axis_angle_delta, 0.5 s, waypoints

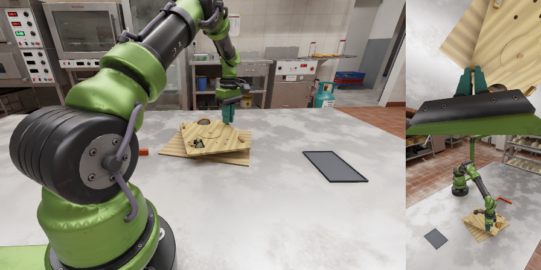R 503 -238 58, 0 -1 -100, -61 79 -1, 11. Camera -174 -122 314, 90 -2 -43, -3 -100 -1

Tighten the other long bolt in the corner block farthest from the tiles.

position: 0.4 -0.3 0.0; rotation: 0.01 0.01 1.00 45.4
